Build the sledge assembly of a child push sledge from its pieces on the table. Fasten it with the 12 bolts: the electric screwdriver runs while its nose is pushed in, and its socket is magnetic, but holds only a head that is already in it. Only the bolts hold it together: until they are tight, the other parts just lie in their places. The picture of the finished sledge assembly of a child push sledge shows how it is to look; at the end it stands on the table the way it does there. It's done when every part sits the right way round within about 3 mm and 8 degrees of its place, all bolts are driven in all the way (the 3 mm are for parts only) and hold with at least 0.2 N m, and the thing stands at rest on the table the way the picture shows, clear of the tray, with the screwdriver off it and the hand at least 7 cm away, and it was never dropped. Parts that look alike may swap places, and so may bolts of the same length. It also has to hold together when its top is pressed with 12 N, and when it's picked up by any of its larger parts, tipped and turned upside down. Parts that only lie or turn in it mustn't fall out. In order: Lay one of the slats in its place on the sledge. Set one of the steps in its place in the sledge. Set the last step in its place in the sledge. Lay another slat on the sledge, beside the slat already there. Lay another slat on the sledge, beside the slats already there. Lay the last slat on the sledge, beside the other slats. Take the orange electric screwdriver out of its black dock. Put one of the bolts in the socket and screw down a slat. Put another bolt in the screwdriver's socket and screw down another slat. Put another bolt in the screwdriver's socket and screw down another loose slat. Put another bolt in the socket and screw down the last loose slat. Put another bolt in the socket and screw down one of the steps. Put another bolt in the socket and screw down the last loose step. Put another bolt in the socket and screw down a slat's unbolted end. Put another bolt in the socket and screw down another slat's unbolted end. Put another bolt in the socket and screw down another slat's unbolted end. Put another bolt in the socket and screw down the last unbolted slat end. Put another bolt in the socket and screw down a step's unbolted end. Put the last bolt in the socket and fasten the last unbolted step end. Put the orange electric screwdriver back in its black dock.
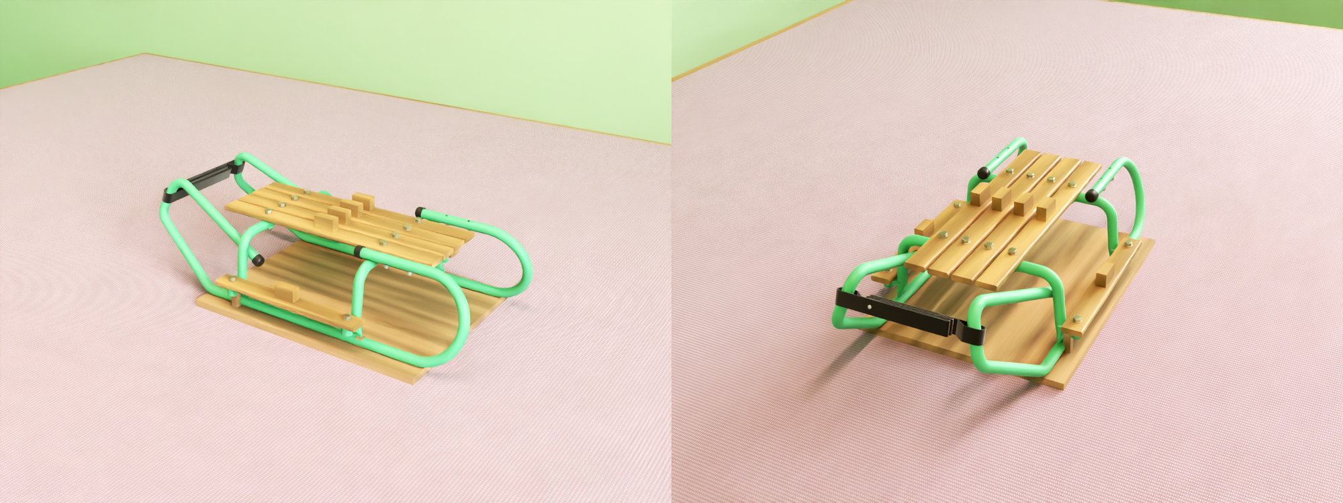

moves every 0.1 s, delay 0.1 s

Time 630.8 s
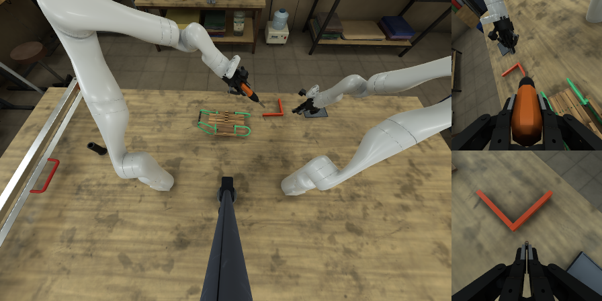C566 R599687400459586530560501580002e657564324 L525643396567574499458537417033e410548362

R446488494509471517500
R445488493507471517500
R448488493506474517500
R451487492504476516500
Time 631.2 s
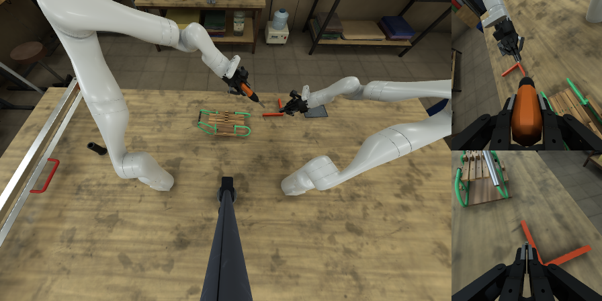C566 R574681397428568515520500598002e673589326 L525643396567574499458537417033e410548362

R459487493502481513500
R467488495500487509500
R478490498500493505500
R486492499500496502500
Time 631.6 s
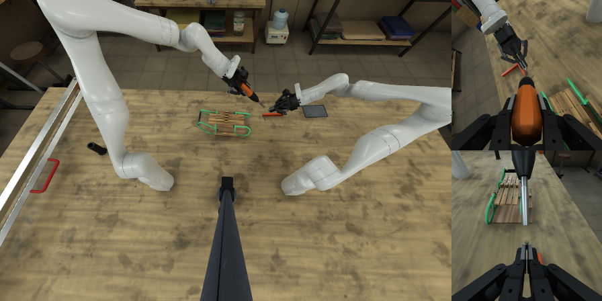C566 R562677395420560503503500600002e674601335 L525643396567574499458537417033e410548362

R493495501
hold
R500499501
R500500500
hold
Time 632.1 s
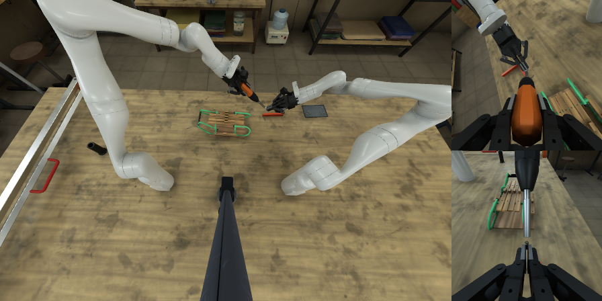C566 R561676395420560502503500600002e673600337 L525643396567574499458537417033e410548362

hold
R500500500
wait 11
R498499500500500501500
R496498499
R495497499
